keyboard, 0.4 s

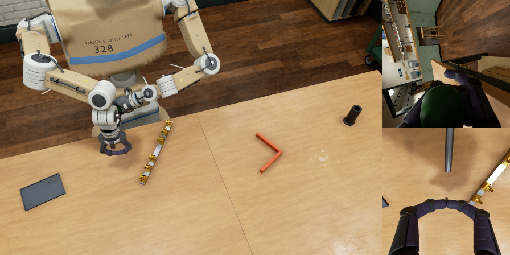R -263 1036 628, 0 100 1, 99 0 16, 0, tips 0 -7 129, 0 6 130. L -362 1062 835, -90 42 -14, 42 91 6, 0, tips 0 4 140, 0 19 67. Base. Camera 1131, 1 81 59, 100 -1 0

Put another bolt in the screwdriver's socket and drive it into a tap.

R> w1 L> d4 r1 s27
